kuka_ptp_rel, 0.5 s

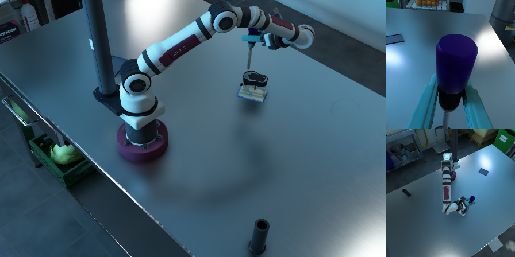R joints 30 51 67 13 120 12, 460 -45 237, 7 88 -46, 100 -8 0, 29. Camera -563 -808 1102, 48 49 -73, 72 -70 1

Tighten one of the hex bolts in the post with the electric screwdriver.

PTP_REL {A1 0.04, A2 0.45, A3 0.44, A4 0.34, A5 -0.77, A6 -0.30}
GRIP(0.0)
